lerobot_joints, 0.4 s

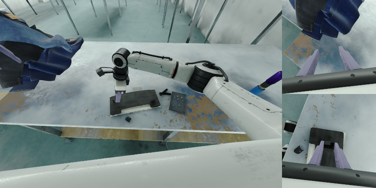R joints 73 4 -80 74 78 -80 -28, 467 98 68, -3 26 -97, 99 11 0, 32. L joints 70 57 -37 69 49 -95 32, 588 582 257, 38 27 -88, 59 -81 1, 66. Torso joints 332. Base. Head -6 54. Camera 143 -8 531, 59 -6 -81, -10 -99 0
{"right_j1.pos": 72.5, "right_j2.pos": 3.5, "right_j3.pos": -79.9, "right_j4.pos": 74.0, "right_j5.pos": 78.0, "right_j6.pos": -80.3, "right_j7.pos": -28.3, "right_grip.pos": 25, "left_j1.pos": 70.3, "left_j2.pos": 57.5, "left_j3.pos": -37.2, "left_j4.pos": 69.1, "left_j5.pos": 48.9, "left_j6.pos": -94.9, "left_j7.pos": 31.7, "left_grip.pos": 51, "t1.pos": 331.6, "forward.pos": 0.0, "left.pos": 0.0, "turn_left.pos": 0.0, "pan.pos": -6.0, "tilt.pos": 54.0}

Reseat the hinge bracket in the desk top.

{"right_j1.pos": 70.8, "right_j2.pos": 3.3, "right_j3.pos": -81.0, "right_j4.pos": 73.7, "right_j5.pos": 76.1, "right_j6.pos": -78.4, "right_j7.pos": -27.9, "right_grip.pos": 18, "left_j1.pos": 70.3, "left_j2.pos": 57.5, "left_j3.pos": -37.2, "left_j4.pos": 69.1, "left_j5.pos": 48.9, "left_j6.pos": -94.9, "left_j7.pos": 31.7, "left_grip.pos": 51, "t1.pos": 331.6, "forward.pos": 0.0, "left.pos": 0.0, "turn_left.pos": 0.0, "pan.pos": -6.0, "tilt.pos": 54.0}
